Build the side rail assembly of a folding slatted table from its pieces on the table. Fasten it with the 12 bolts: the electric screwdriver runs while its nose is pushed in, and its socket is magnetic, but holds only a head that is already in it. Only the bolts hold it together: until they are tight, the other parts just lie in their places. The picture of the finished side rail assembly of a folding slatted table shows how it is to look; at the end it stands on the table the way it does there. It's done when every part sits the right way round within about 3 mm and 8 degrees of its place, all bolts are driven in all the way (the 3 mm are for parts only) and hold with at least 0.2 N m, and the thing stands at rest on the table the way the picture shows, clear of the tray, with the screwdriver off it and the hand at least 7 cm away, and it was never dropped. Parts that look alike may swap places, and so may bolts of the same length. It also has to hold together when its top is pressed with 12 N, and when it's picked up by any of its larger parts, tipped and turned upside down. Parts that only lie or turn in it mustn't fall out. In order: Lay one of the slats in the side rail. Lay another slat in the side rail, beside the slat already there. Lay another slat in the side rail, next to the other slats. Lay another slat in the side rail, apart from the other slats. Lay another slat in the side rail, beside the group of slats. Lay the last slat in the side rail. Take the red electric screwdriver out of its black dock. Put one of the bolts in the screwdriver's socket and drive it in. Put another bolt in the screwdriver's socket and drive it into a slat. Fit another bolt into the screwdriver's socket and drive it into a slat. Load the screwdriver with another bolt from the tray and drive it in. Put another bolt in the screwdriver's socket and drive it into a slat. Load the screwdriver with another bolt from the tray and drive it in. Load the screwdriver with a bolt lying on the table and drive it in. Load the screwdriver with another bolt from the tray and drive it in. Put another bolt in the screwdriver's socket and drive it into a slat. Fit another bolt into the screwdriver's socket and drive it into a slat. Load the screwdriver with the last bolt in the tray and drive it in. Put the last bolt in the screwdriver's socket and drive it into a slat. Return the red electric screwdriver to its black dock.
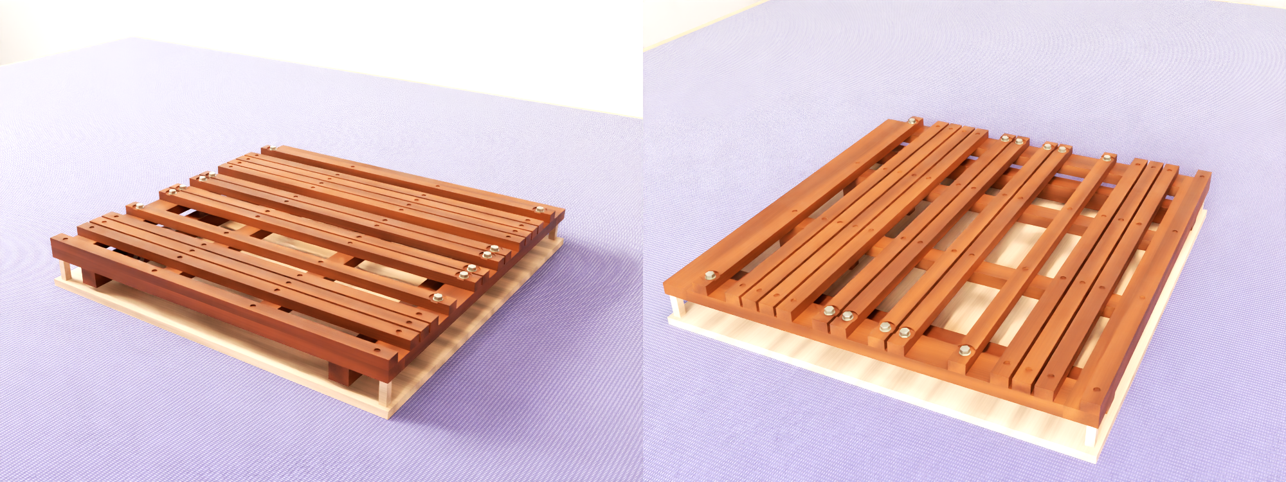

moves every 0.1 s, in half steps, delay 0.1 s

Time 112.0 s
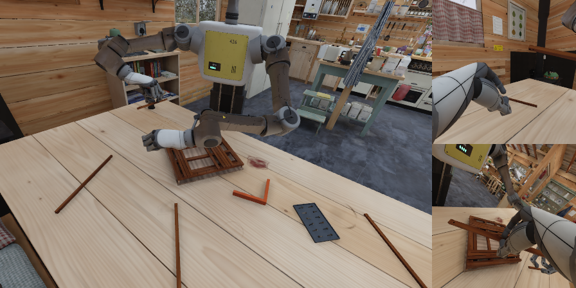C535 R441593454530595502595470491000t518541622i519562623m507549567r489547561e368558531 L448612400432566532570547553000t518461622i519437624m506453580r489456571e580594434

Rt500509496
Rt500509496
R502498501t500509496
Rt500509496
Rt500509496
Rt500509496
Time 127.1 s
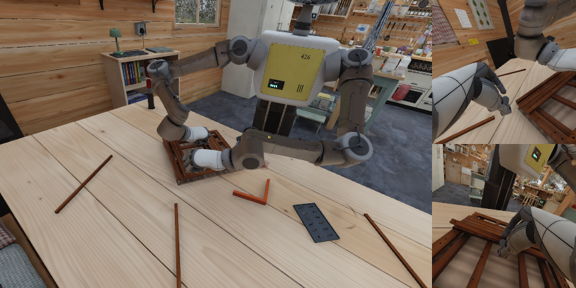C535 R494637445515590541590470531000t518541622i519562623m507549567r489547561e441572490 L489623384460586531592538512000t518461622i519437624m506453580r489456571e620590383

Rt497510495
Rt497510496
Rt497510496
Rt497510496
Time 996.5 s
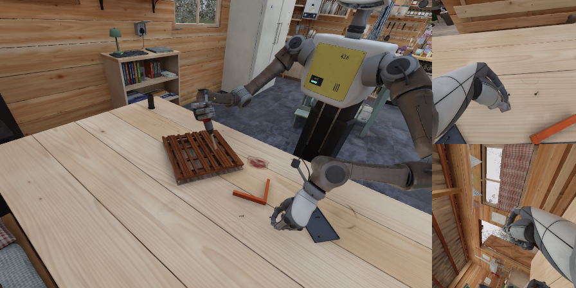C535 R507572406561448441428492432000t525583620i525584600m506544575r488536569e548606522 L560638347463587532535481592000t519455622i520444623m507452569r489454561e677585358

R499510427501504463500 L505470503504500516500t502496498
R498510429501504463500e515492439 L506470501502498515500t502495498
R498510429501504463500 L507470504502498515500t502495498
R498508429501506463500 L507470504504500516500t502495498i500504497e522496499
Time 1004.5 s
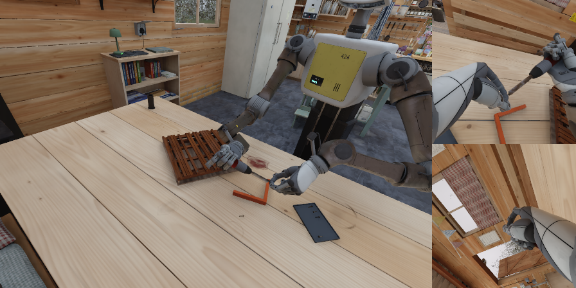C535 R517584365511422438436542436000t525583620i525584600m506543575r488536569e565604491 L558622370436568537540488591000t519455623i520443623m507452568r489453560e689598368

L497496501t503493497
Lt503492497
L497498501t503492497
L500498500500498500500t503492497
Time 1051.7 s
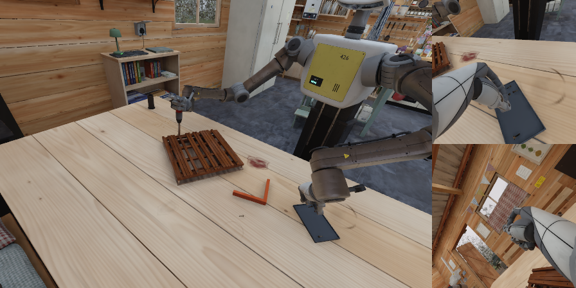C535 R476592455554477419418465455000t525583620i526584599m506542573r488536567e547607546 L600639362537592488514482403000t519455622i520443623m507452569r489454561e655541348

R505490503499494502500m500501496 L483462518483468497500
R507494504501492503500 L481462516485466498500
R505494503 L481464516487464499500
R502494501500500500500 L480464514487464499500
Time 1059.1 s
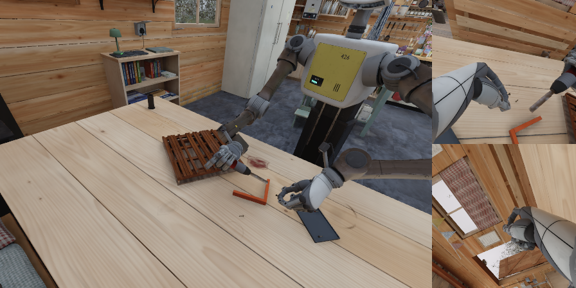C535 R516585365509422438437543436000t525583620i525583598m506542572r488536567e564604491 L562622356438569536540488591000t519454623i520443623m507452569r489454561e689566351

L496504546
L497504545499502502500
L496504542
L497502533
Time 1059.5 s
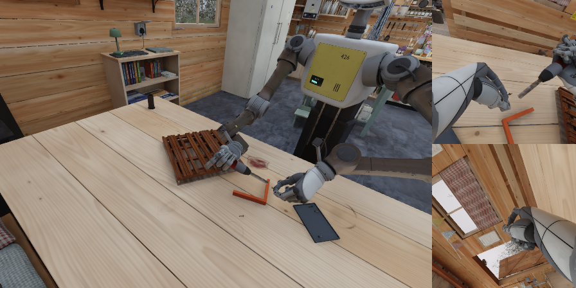C535 R516585365509422438437543436000t525583620i525583598m506542572r488536567e564604491 L561623364437569537541489590000t519454623i520443623m507452569r489454561e688569352

L498502527500502500500
L500500516
L502498508
Le495494497
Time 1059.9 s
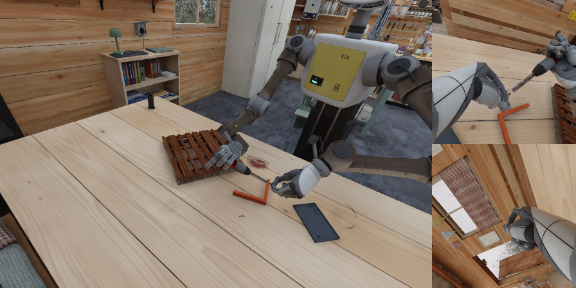C535 R516585365509422438437543436000t525583620i525583598m506542572r488536567e564604491 L560624368438569537542489590000t519454623i520443623m507452569r489454561e687572353

L501498503
hold
hold
L501496503
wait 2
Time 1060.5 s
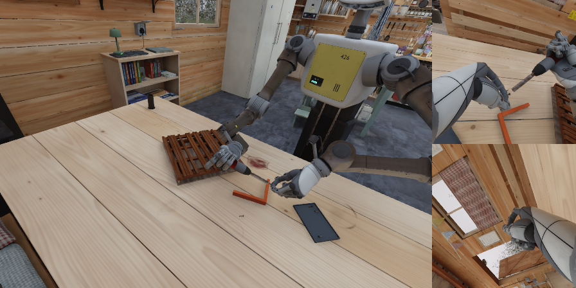C535 R516585365509422438437543436000t525583620i525583598m506542572r488536567e564604491 L560624368438569538542489590000t519454623i520443623m507452569r489454561e687571352

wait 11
Lt502494497i501505498
L496494502498500499500t502492496i501507497
L493492503i501507496m500499499
L493494503t502491496i501508496
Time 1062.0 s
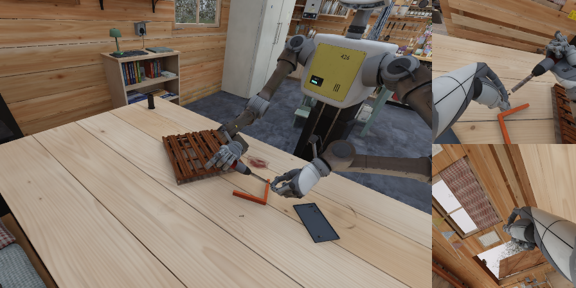C535 R516585365509422438437543436000t525583620i525583598m506542572r488536567e564604491 L559623368438569537542490590000t519454623i520443623m507452569r489454561e686571352

L495496504
L496494502
L496494502r499499499
hold
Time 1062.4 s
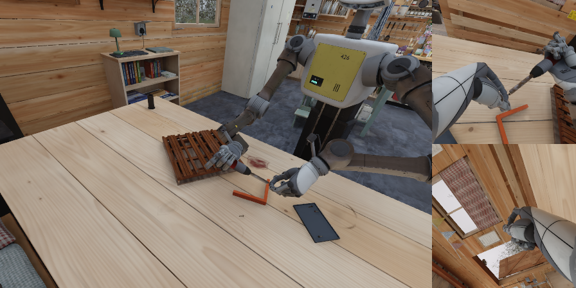C535 R516585365509422438437543436000t525583620i525583598m506542572r488536567e564604491 L558623368438569537542490590000t519454623i520443623m507451568r489454561e685571352

L498496503
hold
L499496502
L498496499
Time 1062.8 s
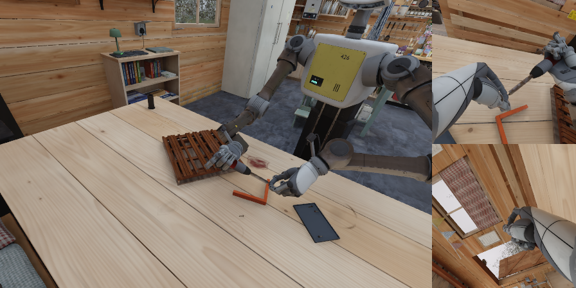C535 R516585365510422438437543436000t525583620i525583598m506542572r488536567e564604491 L558623368438569537542489590000t519454623i520443623m507451568r488453560e685571352

hold
L499498502501496498500
L501498503504492498500
L500496504507488497500
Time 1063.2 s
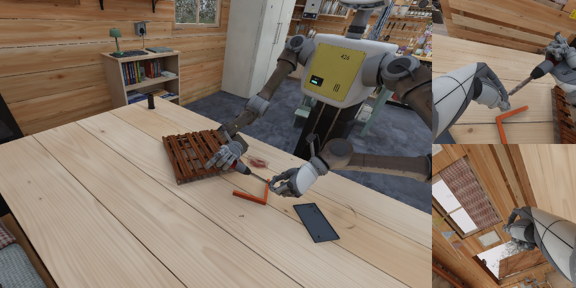C535 R516585365510422438437543436000t525583620i525583598m506542572r488536567e564604491 L558623368438569537540488591000t519454623i520443623m507451568r488453560e684571352

L501496505509484493500
L500496507509482493500
L500496507507482492500
L500496507507482492500
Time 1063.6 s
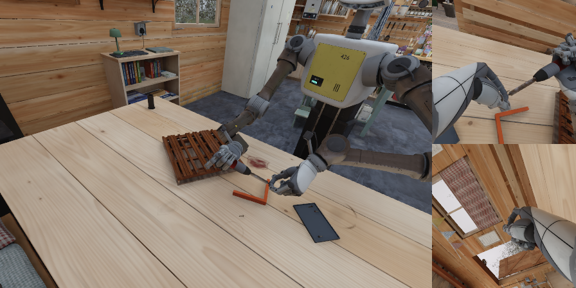C535 R516585365510422438437543436000t525583620i525583598m506542572r488536567e564604491 L558623368437570533528481594000t519454623i520443623m507451568r488453560e681572352

L501496505509484493500
L500496504513492494500e486490496
L499498502519498495500
L499498502518504497500
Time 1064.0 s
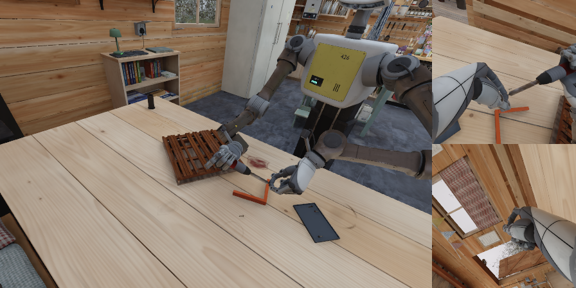C535 R516585365510422438437543436000t525583620i525583598m506542572r488536567e564604491 L558623369437569535520470593000t519454623i519443623m507451568r488453560e680570352

L500498500517508499500
L500496500515508498500
L500496500515508498500
L500498500515510498500
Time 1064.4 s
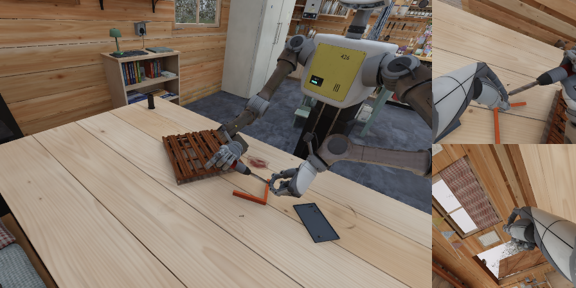C535 R516585365510422438437543436000t525583620i525583598m506542572r488536567e564604491 L558623369440565547524459588000t519454623i519443623m507451568r488453560e681567350

L500498500517510499500
L500498500517508499500e492472493
L500498500515508498500
L500498500515508498500
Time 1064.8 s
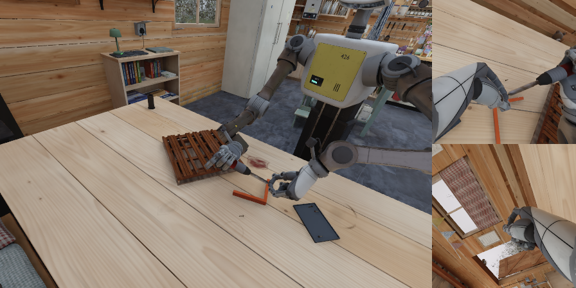C535 R516585365510422438437543436000t525583620i525583598m506542572r488536567e564603491 L558623369445559559530448580000t519454623i520443623m507451568r488453560e680561349

L500498500517510499500
L500498500517510499500
L500498500515508498500
L499498502515508498500
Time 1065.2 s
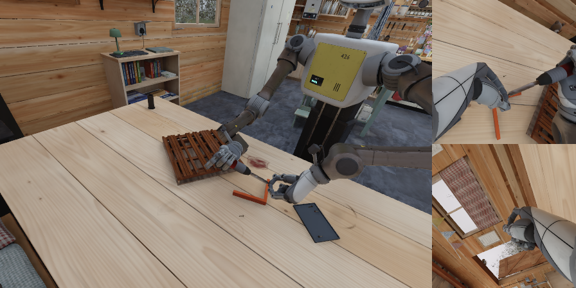C535 R516585365510422438437543436000t525583620i525583598m506542572r488536567e564603491 L558623369449551569534438571000t519454623i520443623m507451568r488453560e679556348

L500498500515508498500
L500500500515510498500
L500498500515510498500
Rm500501496 L500498500515508498500e477492500
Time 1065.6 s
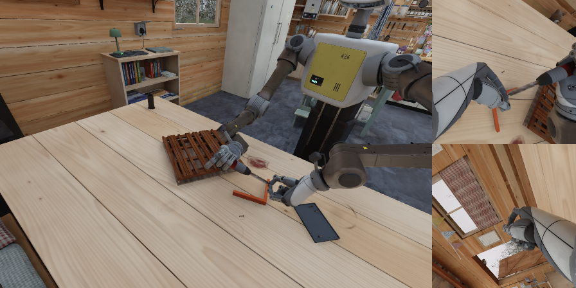C535 R516585365510422438437543436000t525583620i525583598m506542572r488536567e565603491 L558623369455543578538430560000t519454623i520444623m507451568r488453560e676553347

L499498502515508498500t502490495i501507497
L499500502515508498500
L499500502515508498500
L499500502515510498500
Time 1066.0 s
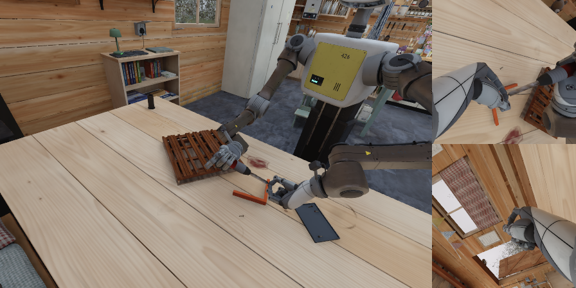C535 R516585365510422438437543436000t525583620i525583598m506542572r488536567e565603491 L558623369460533585540423549000t519454623i520444623m507451568r488453560e673554347

L501498503517510499500e476522504
L501500503517510499500
L499498502515508498500
L499498502515508498500
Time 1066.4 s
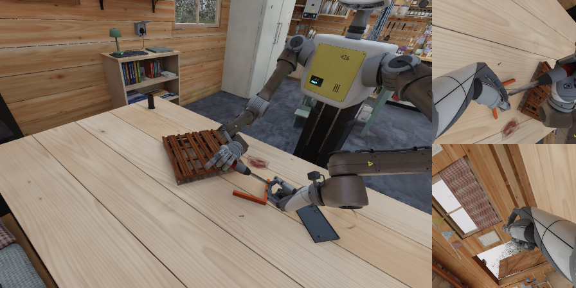C535 R516585365510422438437543436000t525583620i525583598m506542572r488536567e564604491 L558622369465524591542417538000t519454623i520444623m507451568r488453560e670557348

L499500502515510498500
L498500503517510499500
L498500503517508499500
L499500502515508498500
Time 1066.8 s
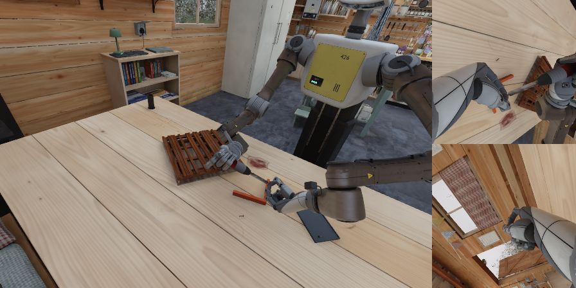C535 R516585365510422438437543436000t525583620i525583598m506542572r488536567e564604491 L558622369472511595543413523000t519454623i520444623m507451568r488453560e665564350

L501500503514508499500t501491496i502508496
R501496505500502500500 L502498504509506501500t501491496
Lt501491496
Lt501491496
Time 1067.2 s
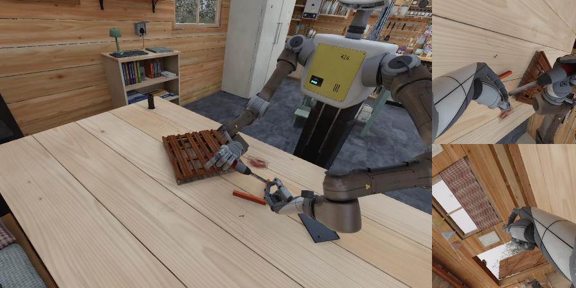C535 R516585365509422438436543436000t525583620i525583598m506542572r488536567e565604491 L558622369476505597543411515000t519454623i521444623m507451568r488453560e662566352

R501496503 Lt501491496
R501496503 L501498503t501491496
Lt501491496
Lt501491496
Lt501491496
Lt501493497i500506497
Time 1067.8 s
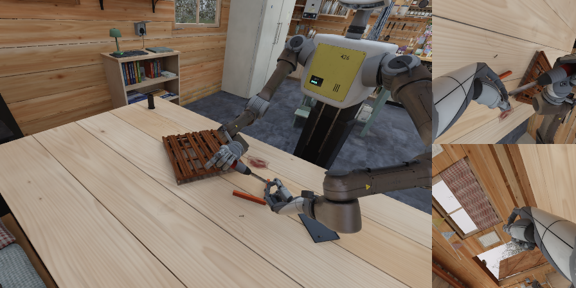C535 R516585365509422438437543436000t525583620i525583598m506541572r488536567e565604491 L558622369476505597543411515000t519454623i521444623m507451568r488453560e661566352

L502496504t501494497i500504497
Lt501495497i500504498r500500501
L505498503t500496498i500503499m500501501r501501501
L506500501i500503499m500501502r501501502
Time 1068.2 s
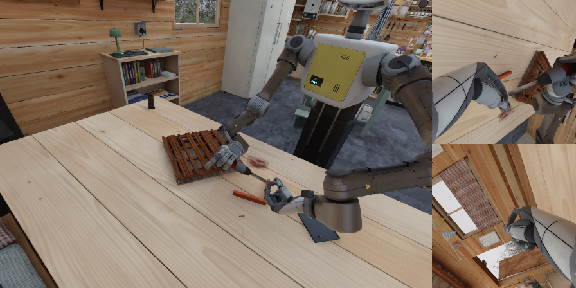C535 R516585365509422438437543436000t525583620i525583598m506541572r488535567e565604491 L558622369476505597543411515000t519454623i520443623m507451568r489453561e662566352

Rr499502496 L508500502m500501503r500501502
L508502502t500496498i500502499m500500503r500501503
L511502502m500500503
Rr500502496 L512504503t500497498r500501502
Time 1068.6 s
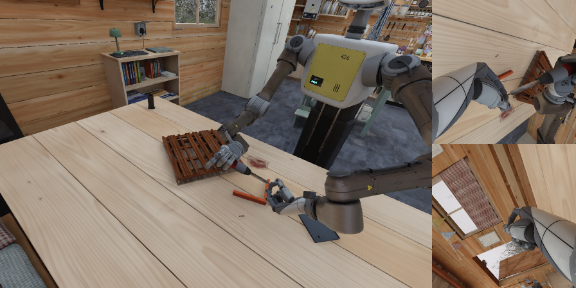C535 R516585365509422438437543436000t525583620i525583598m506541572r488535566e565604491 L560623369476505597543411515000t519454622i519443624m507452571r489455564e663567352

L512504503m500500502
Rm500501496 L511504502r500500501
Lr500500501
L502498504m500500501
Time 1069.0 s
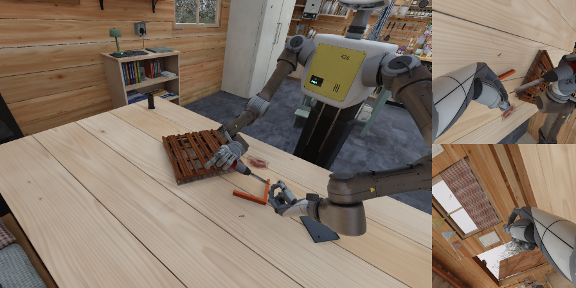C535 R516585365509422438436543436000t525583620i525583598m506541572r488535566e565604491 L561624369476505597543411515000t519453622i520443623m507453573r489455565e665567351

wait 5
Lr500500501
hold
hold
hold
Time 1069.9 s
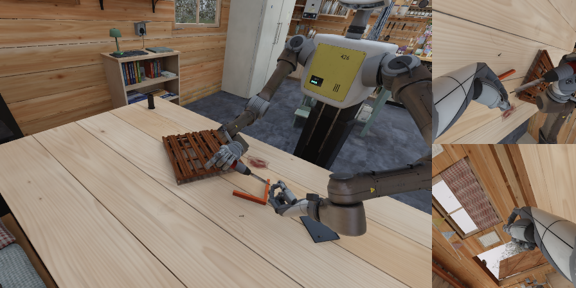C535 R516585365509422438436543436000t525583620i525583598m506541572r488535566e565604491 L561624369476505597543411515000t519453622i520443623m507453574r489455566e665567351

hold
hold
hold
Lm499500501
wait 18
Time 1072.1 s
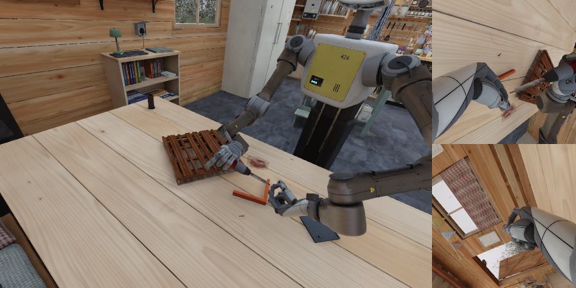C535 R516585365509422438436543436000t525583620i525583598m506541572r488535566e565604491 L561624369476505597543411515000t519453622i520443623m507453574r489455566e665567351

hold
hold
hold
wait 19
R492490505
